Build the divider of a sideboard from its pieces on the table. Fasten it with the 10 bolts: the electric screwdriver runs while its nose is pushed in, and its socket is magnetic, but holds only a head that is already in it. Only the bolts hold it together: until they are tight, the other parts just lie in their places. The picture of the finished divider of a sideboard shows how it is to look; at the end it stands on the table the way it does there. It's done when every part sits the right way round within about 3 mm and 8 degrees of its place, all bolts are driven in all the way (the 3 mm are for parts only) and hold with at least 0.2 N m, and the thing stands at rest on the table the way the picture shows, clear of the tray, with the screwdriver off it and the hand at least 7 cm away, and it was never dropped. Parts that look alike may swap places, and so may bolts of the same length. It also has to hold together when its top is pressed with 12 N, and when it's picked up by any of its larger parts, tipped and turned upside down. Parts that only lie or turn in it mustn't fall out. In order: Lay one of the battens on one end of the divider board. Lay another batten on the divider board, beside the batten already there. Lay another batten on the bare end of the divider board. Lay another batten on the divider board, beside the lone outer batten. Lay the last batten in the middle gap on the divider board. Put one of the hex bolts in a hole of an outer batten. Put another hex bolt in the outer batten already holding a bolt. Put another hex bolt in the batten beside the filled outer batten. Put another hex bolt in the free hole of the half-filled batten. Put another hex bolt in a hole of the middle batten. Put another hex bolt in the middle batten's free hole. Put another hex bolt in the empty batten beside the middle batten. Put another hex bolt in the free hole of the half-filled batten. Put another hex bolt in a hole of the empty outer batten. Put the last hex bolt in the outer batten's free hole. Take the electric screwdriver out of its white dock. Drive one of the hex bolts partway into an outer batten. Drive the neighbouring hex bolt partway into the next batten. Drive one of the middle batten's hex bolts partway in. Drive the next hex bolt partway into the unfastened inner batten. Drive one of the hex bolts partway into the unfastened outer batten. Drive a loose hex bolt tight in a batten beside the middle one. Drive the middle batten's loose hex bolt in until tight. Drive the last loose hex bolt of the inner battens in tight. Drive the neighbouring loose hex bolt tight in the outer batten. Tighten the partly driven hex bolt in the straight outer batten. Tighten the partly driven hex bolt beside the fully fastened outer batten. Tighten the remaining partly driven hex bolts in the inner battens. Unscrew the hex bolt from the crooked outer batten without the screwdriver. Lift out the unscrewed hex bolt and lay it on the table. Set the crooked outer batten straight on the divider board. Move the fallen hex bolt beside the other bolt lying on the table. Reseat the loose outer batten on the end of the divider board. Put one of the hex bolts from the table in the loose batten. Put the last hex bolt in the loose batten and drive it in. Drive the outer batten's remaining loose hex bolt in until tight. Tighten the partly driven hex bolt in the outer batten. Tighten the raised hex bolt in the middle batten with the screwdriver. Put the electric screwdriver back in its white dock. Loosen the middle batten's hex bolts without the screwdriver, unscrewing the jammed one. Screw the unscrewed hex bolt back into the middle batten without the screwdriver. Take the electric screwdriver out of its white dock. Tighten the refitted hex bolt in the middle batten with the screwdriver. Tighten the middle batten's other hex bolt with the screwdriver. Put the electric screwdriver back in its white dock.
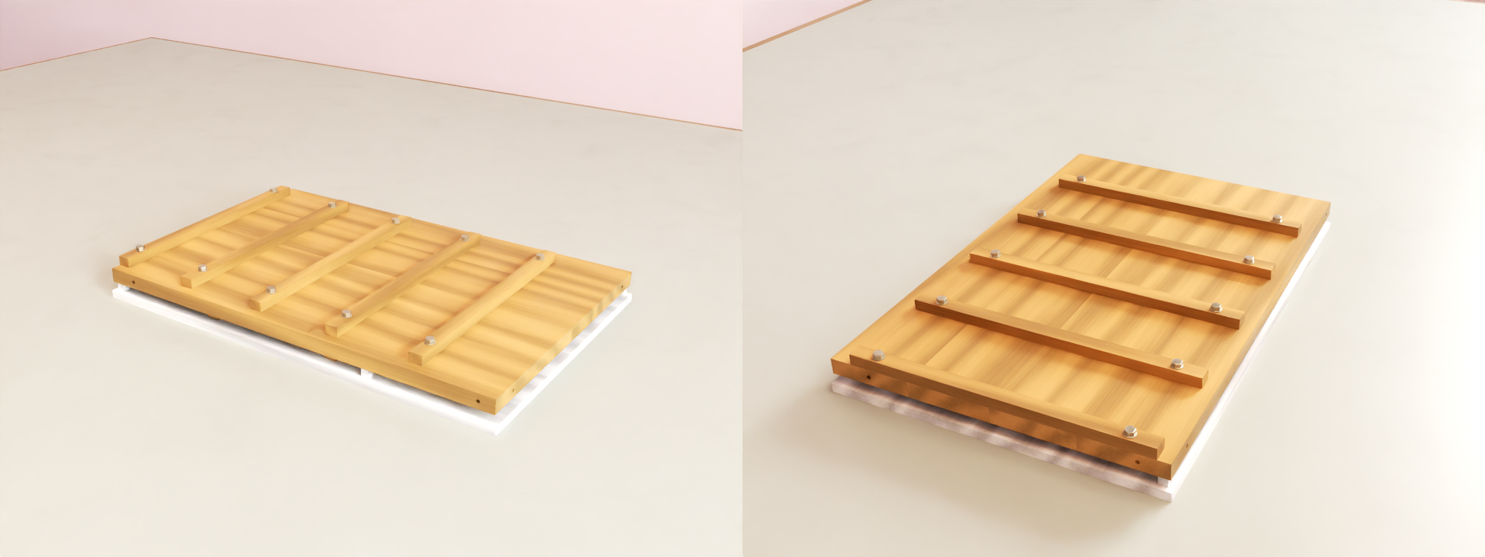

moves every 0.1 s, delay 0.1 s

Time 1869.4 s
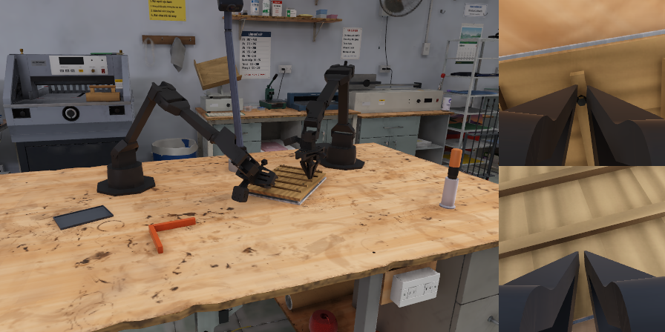C517 R523612546552562559573504432004 L560613570506600498439502421006

L495494497494432504500
L494494496494431504500
L494494496494432504500
L494494496494431504500
L494494495493432504500
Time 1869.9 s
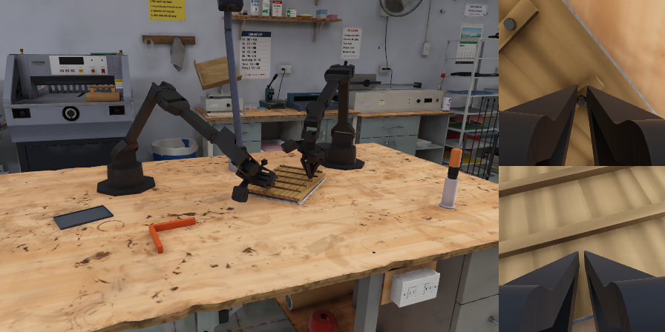C517 R523612546552562559573504432004 L561613571506600499536497407006

L495494495493432504500
L495494495493432504500
L496494495493432504500
L496494494493432504500
L496494494494431504500
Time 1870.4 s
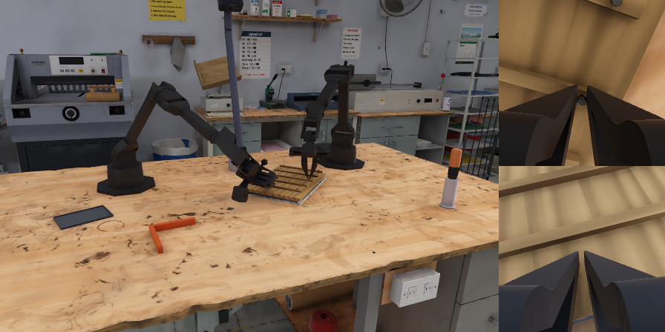C517 R523612546552562559573504432004 L560613571506600499598494482006

L497494494494431504500
L497494494494431504500
L498493494494431503500
L498493495494431503500
L498493495494432503500
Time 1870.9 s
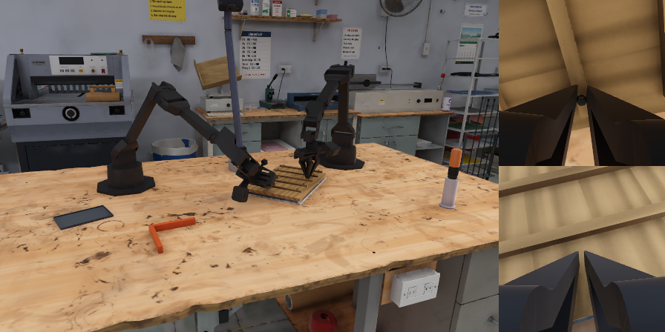C517 R523612546552562559573504432004 L560613571505600498567498574006

L498494495494432503500
L498494495495432503500
L498494496495431503500
L498494496496444503522
L498494496497465502500
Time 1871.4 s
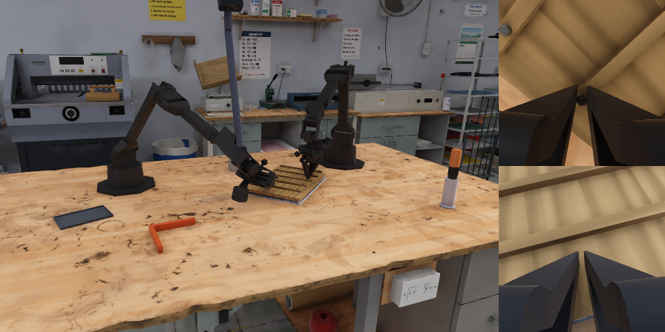C517 R523612546552562559573504432004 L560613570505600498472504596006

hold
hold
hold
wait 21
L498494497499509501500
L498494496500530500500
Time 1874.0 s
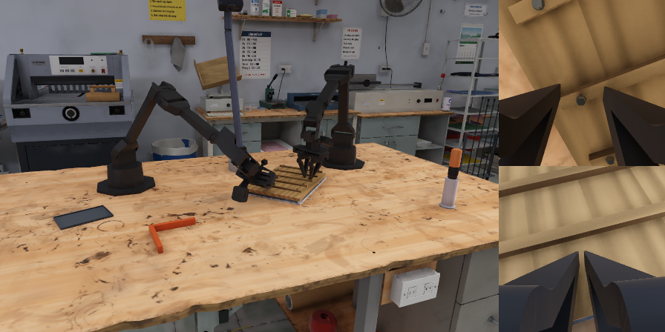C517 R523612546552562559573504432004 L560613570505600498445505583028

L498494496501551500500
L498494496501563499500
L498494496501566499500
L498494496501567499500
L498494497501568499500
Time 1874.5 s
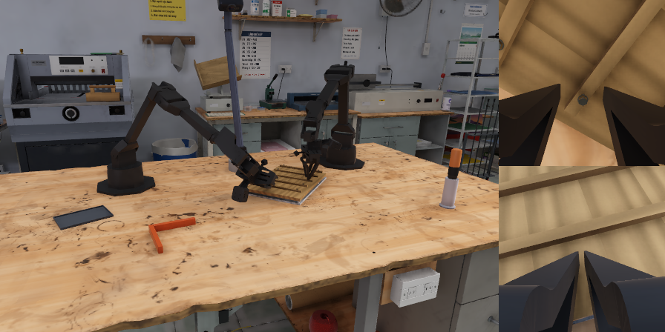C517 R523612546552562559573504432004 L560613570505600498509502600028

L498494497501568499500
L498494497501567499500
L498494497502567499500
L498494497502567499500
L498494497502568499500
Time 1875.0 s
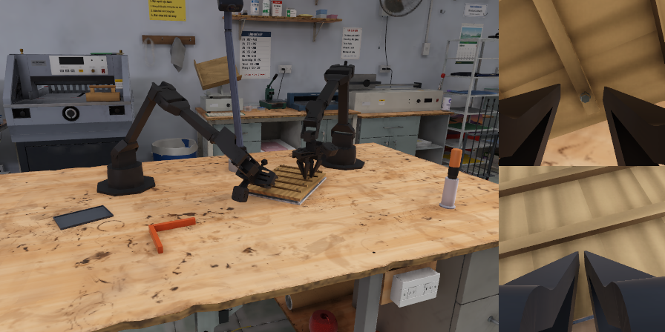C517 R523612546552562559573504432004 L560613570505600498589496546028

L498494497502567499500
L498494497502567499500
L498494497502567499500
L498494497502567499500
L498494497501567500500
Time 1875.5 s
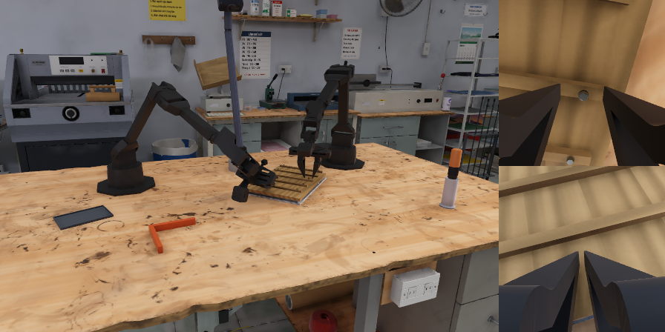C517 R523612546552562559573504432004 L560613570505600498586494449028

L498494497502567500500
L498494497502567500500
L499494497501566499500
L499494497501567499500
L498494497501567499500
